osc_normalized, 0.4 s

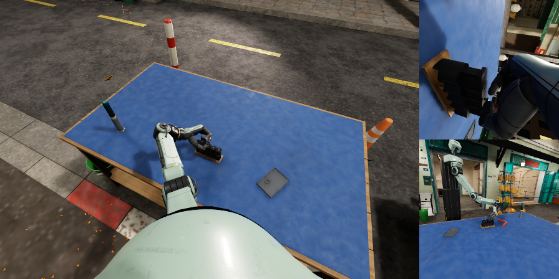R 661 -59 94, -45 -71 -54, 85 -53 0, 6, tips 22 39 128, 24 74 131, 8 53 90, -13 48 80. Base. Camera 104 -7 871, 61 -6 -79, -10 -100 0

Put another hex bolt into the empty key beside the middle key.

[0.001, 0.000, 0.051, 0.000, 0.000, 0.000, 0.91, 0.000, 0.000, 0.000, 0.000, 0.000, 0.000, 0.000, 0.000, 0.000, 0.000, 0.000, 0.000, 0.000, 0.000, 0.000]
